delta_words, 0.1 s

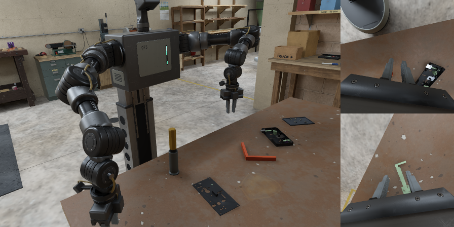R -199 564 486, 0 100 0, 10 0 99, 46. L 307 482 1147, 0 100 0, 98 0 22, 22. Base. Camera 624, -2 39 92, 100 5 0

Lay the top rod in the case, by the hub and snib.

R right 40 up 2 away 2 ccw 2 L right 9 down 1 away 24 ccw 3 B500500553
